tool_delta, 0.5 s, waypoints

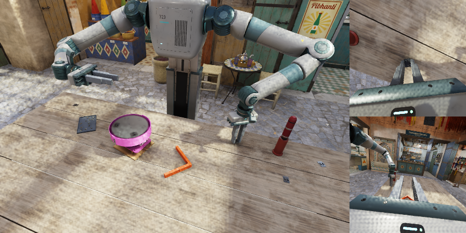R -249 353 733, 95 0 -32, -32 0 -95, 30. L 326 679 733, 0 100 0, -97 0 -23, 22. Base. Camera 698, 1 59 81, 100 -2 0

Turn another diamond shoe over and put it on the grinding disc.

R500500500 L491584418466487548478 B500500500
